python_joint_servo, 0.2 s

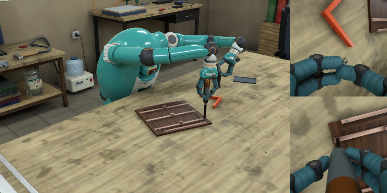R joints 126 37 -74 56 -87 100 -11, 637 -75 148, 1 -5 -100, -54 -84 4, 19, tips 0 -18 144, 12 17 146, -12 19 146. L joints 58 82 -14 96 -58 88 -89, 480 285 118, -8 -65 -75, -44 -65 61, 0, tips 0 6 129, 12 -4 130, -12 -4 131. Torso joints 342. Base. Camera 1508 -1330 813, -66 63 -41, 69 72 -1
right.servo_j([2.194, 0.650, -1.295, 0.979, -1.512, 1.739, -0.189])
right.gripper.move(0.019)
right.move_thumb(0.000, -0.018, 0.144)
right.move_index(0.012, 0.017, 0.146)
right.move_middle(-0.012, 0.019, 0.146)
left.servo_j([1.014, 1.436, -0.240, 1.681, -1.007, 1.540, -1.559])
left.gripper.move(0.000)
left.move_thumb(0.000, 0.006, 0.129)
left.move_index(0.012, -0.004, 0.130)
left.move_middle(-0.012, -0.004, 0.131)
torso.move(0.342)
base.move(0.000, 0.000, 0.000)

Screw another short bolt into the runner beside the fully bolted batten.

right.servo_j([2.185, 0.649, -1.297, 0.980, -1.513, 1.731, -0.191])
right.gripper.move(0.005)
right.move_thumb(0.000, 0.004, 0.134)
right.move_index(0.012, -0.001, 0.139)
right.move_middle(-0.012, -0.001, 0.138)
left.servo_j([0.991, 1.353, -0.212, 1.756, -0.976, 1.451, -1.565])
left.move_thumb(0.000, 0.005, 0.128)
left.move_index(0.012, -0.003, 0.130)
left.move_middle(-0.012, -0.003, 0.130)
